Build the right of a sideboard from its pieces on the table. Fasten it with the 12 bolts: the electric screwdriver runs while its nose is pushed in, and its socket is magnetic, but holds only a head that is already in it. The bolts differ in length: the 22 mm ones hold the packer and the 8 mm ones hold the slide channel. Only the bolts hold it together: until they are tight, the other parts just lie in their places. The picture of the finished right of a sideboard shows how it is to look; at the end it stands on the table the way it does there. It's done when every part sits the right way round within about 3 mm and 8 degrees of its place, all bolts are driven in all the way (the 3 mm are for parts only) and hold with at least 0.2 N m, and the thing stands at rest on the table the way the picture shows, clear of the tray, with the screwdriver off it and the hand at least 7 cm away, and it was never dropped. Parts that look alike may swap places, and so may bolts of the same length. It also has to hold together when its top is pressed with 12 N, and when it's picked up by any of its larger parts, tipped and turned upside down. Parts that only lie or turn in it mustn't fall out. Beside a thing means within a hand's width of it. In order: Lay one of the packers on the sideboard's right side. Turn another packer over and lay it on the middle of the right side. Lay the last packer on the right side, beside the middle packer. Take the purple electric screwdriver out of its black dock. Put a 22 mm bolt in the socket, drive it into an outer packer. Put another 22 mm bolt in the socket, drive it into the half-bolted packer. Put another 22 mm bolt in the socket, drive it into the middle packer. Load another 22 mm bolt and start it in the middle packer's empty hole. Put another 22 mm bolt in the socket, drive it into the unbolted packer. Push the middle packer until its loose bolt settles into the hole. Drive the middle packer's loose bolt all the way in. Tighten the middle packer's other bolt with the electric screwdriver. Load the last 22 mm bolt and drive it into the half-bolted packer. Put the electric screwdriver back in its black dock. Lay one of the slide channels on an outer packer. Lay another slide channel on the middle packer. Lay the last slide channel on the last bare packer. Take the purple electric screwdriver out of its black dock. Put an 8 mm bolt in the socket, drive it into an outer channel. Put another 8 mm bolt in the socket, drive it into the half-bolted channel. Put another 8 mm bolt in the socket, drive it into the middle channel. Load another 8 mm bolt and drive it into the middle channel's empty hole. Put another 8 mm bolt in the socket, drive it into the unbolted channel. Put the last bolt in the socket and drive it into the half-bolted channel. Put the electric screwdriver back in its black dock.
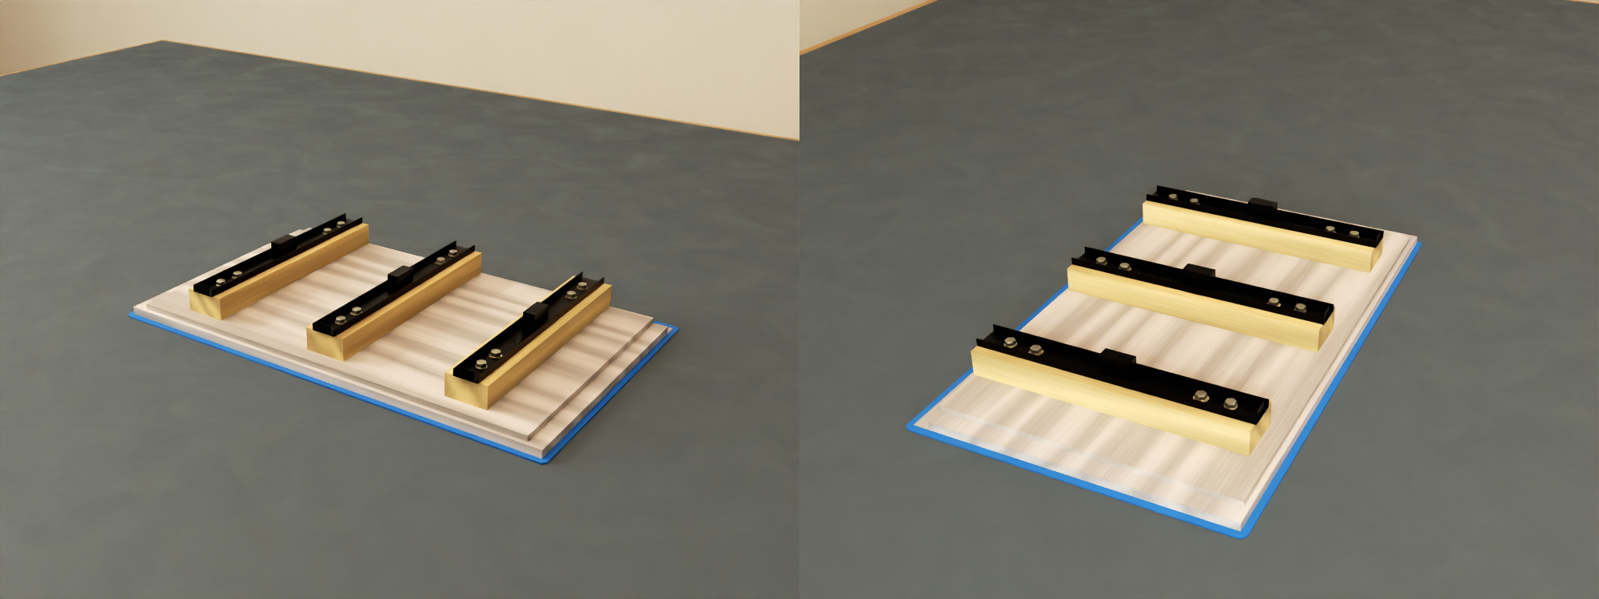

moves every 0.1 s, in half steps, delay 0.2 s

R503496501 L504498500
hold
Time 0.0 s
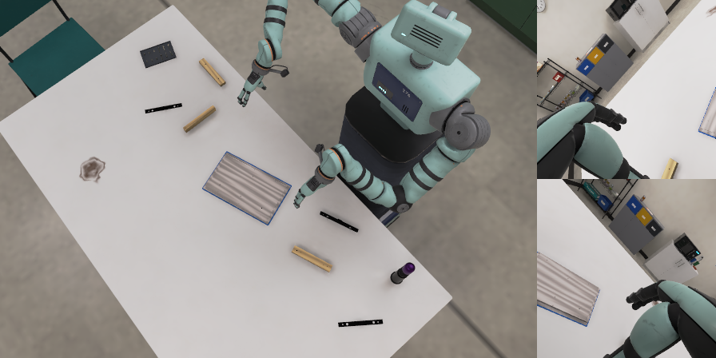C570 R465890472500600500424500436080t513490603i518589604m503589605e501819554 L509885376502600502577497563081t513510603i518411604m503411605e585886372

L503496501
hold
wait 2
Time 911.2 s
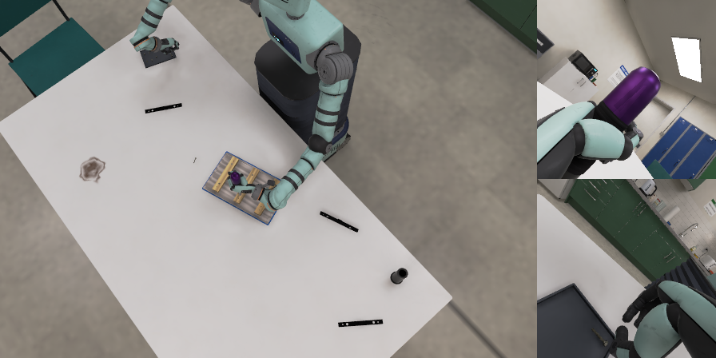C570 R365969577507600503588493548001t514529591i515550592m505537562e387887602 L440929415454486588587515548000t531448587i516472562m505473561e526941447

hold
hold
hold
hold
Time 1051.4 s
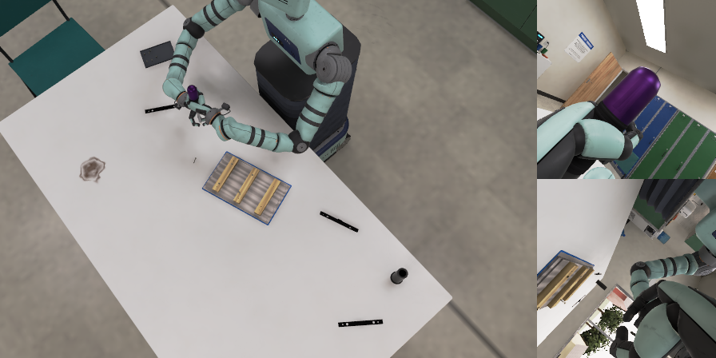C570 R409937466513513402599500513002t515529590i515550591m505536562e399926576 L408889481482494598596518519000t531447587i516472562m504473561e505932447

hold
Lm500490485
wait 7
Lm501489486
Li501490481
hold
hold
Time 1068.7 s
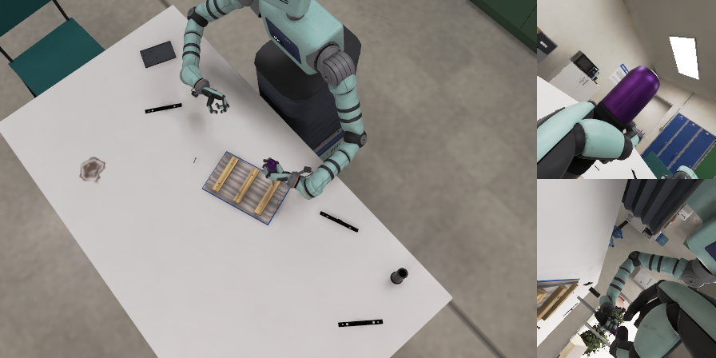C570 R426937480513513402599500513002t515529590i515551591m505536562e401929592 L473924425453488588587513548000t531447587i516472562m505473561e561945456

hold
hold
hold
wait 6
L501496502
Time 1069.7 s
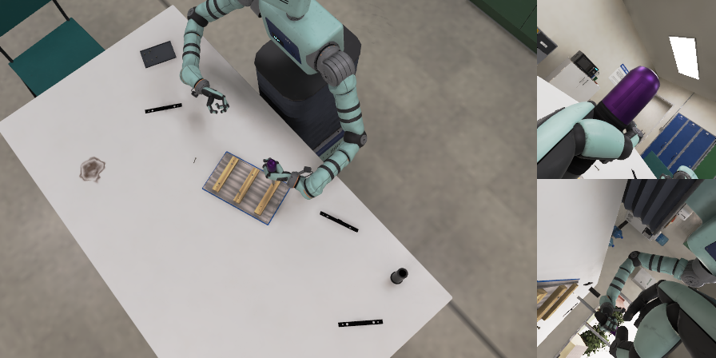C570 R426937480513513402599500513002t515529590i515551591m505536562e401929592 L473924425453488588587513548000t531447587i516472562m505473561e561945456

L500494496
L500494491
L500498496
L501500502
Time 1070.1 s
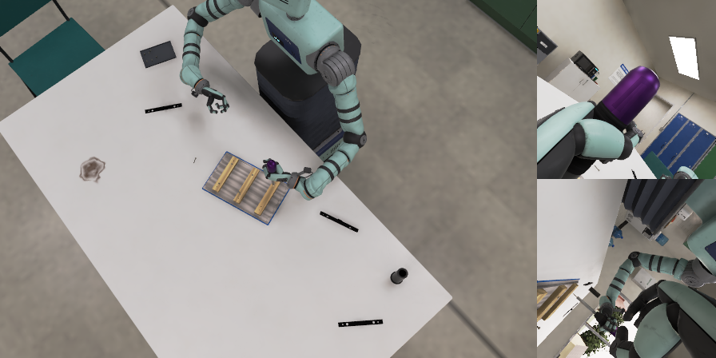C570 R426937480513513402599500513002t515529590i515551591m505536562e401929592 L473923424454488588587514548000t531447587i516472562m505473561e561945455

L501502506
L501504506t497489493
L502502503
L501500502
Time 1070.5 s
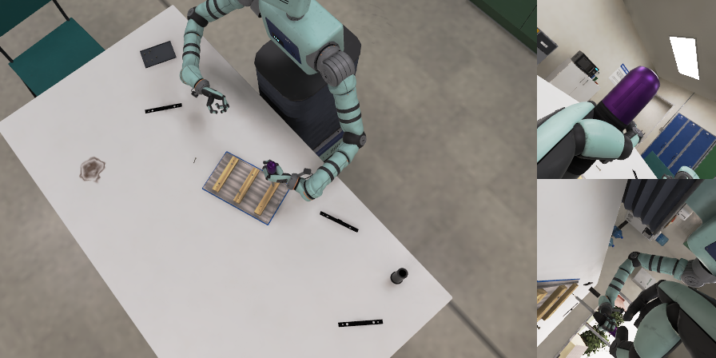C570 R426937480513513402599500513002t515529590i515551591m505536562e401929592 L473925423453488588587514548000t531447587i516472562m505473561e560945455

L501496502
hold
hold
hold
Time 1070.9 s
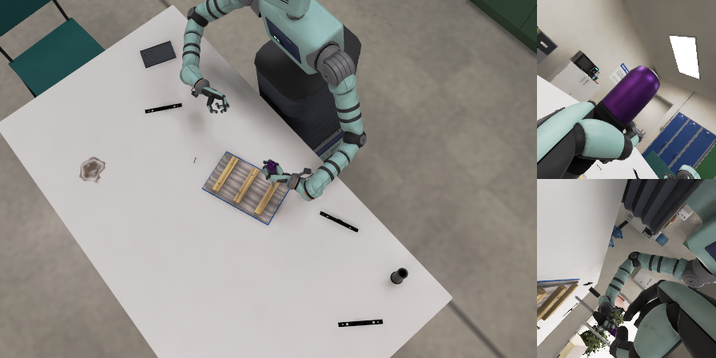C570 R426937480513513402599500513002t515529590i515551591m505536562e401929592 L473925423453489588587513548000t531447587i516472562m505473561e560945455

hold
hold
hold
hold
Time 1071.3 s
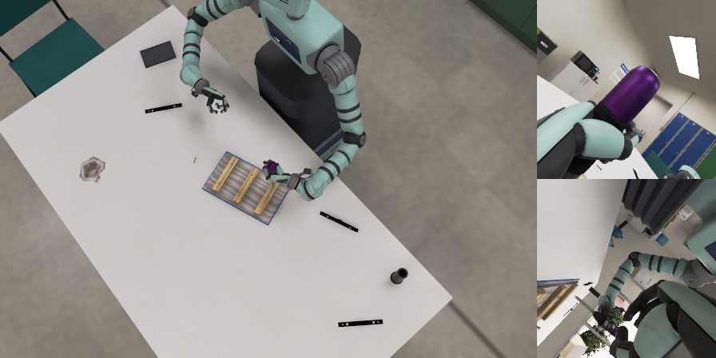C570 R426937480513513402599500513002t515529590i515551591m505536562e401929592 L473925423453489588587513548000t531447587i516472562m505473561e560945455

hold
Li502490480
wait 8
Li501490480
L500496504
hold
L501498506
L499498507t498489493
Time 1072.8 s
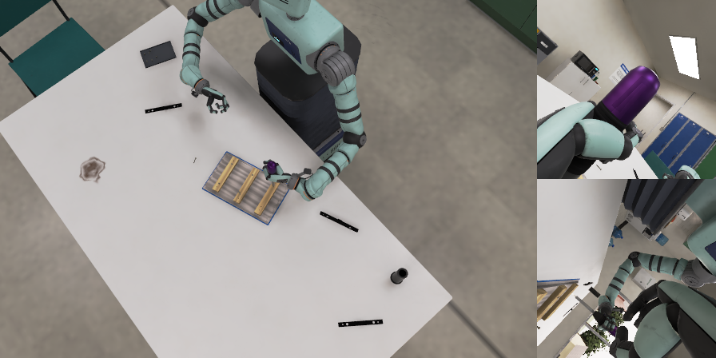C570 R426937480513513402599500513002t515529590i515551591m505536562e401929592 L473925424453489588587513548000t531447587i516472562m505473561e560945455

hold
L501498502
L502500499
L501500497m500490486
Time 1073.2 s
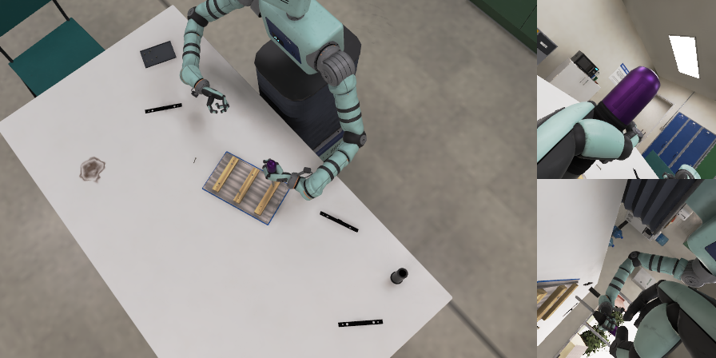C570 R426937480513513402599500513002t515529590i515551591m505536562e401929592 L473925424453489588587514548000t531447587i516472562m505473561e561945456

L500502500
L501504502
L501506502
L501496502500500500500
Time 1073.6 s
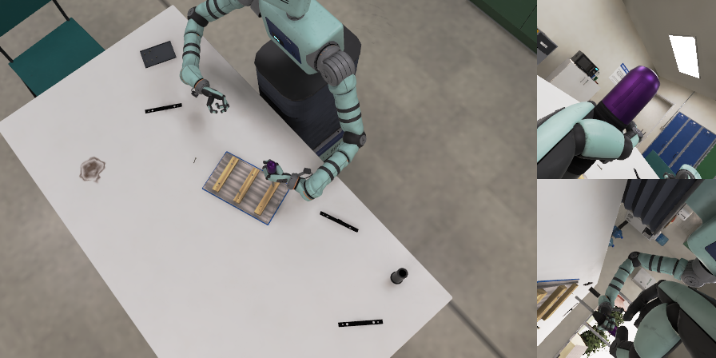C570 R426937480513513402599500513002t515529590i515551591m505536562e401929592 L473926424453490588587514548000t531447587i516472562m505473561e560945455

hold
hold
hold
L501498502
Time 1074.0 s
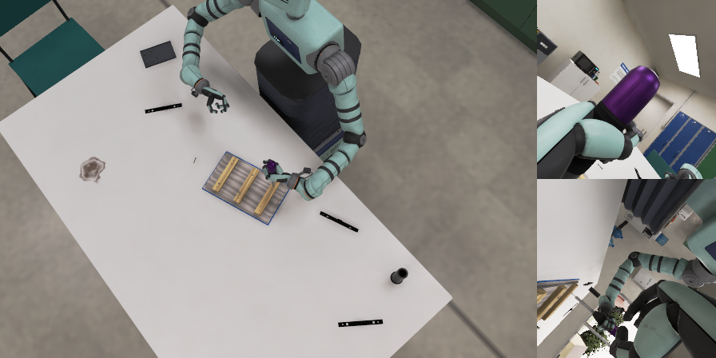C570 R426937480513513402599500513002t515529590i515551591m505536562e401930592 L473925424453490588587514548000t531447587i516472562m505473561e560945455

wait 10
Lt497489493
hold
hold
hold
L501492502503500501500m499490486
L501484502505500502500
L503482501
L504488502
